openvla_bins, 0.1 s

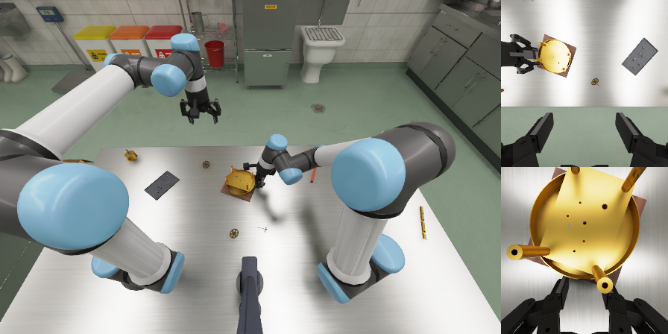R 35 68 969, -25 58 78, 1 -80 60, 47. L -188 -186 785, 0 60 80, -100 1 -1, 85. Camera 856, 0 -60 -80

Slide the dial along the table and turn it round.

125 128 127 128 128 128 138 128 128 128 128 128 128 255
